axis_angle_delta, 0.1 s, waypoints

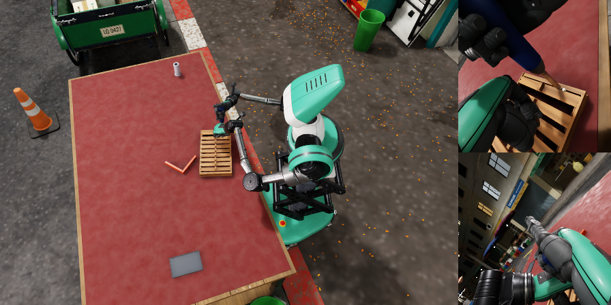R 469 -175 224, -22 97 10, 97 21 7, 0, tips 67 94 80, 21 44 81, 5 37 76, -12 35 70, -28 43 74. L 481 -166 63, 0 0 -100, -85 53 0, 0, tips 21 -44 80, 17 -47 124, 6 -43 74, -9 -40 66, -23 -39 60. Base. Camera 374 983 1579, 3 -56 -83, -100 -3 -2

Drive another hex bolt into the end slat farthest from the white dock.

right position: 0.0 0.1 -0.2; rotation: -0.99 -0.07 0.07 0.3; thumb: -0.2 0.2 0.0; index: 0.0 0.0 -0.5; middle: 0.0 0.3 -0.6; ring: 0.0 0.1 -0.5; little: 0.0 0.0 -0.1
left position: 0.0 0.0 0.0; rotation: -0.12 -0.21 -0.97 0.6; thumb: -0.1 0.0 0.1; index: 0.0 -0.2 0.0; middle: 0.0 0.0 0.0; ring: 0.0 0.0 0.0; little: 0.0 0.0 0.0
base: 0.0 0.0 0.0
